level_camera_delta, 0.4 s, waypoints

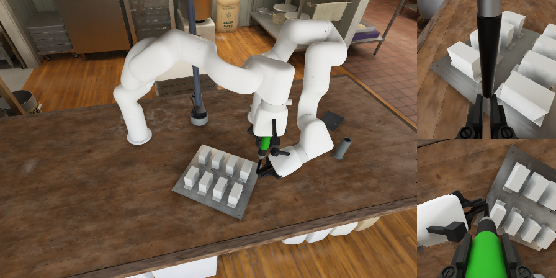R 199 591 571, 0 100 -5, -100 0 0, 34. L 225 778 575, -85 50 -19, -22 0 98, 8. Camera 1624, 0 71 70, 100 0 0

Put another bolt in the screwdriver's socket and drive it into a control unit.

R500490500500500500466 L536494514508491499509
